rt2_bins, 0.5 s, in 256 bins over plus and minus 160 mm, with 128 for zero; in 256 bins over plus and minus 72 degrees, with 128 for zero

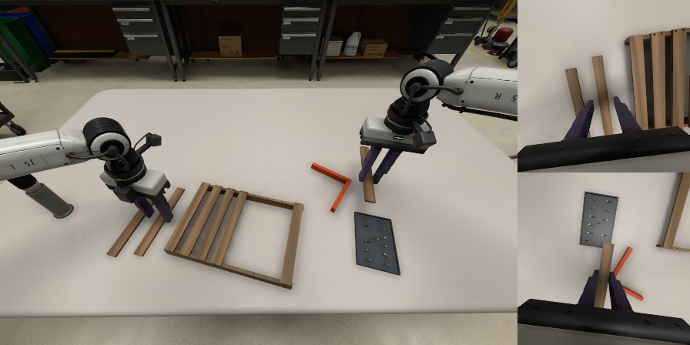R 516 -297 94, 0 0 -100, 26 97 0, 24. L 442 269 24, 0 0 -100, -26 -97 0, 48. Base. Head 0 48. Camera 149 0 520, 67 0 -74, 0 -100 0

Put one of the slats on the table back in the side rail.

0 128 128 128 128 128 128 255 128 128 120 128 128 128 240 128 128 128 128 128
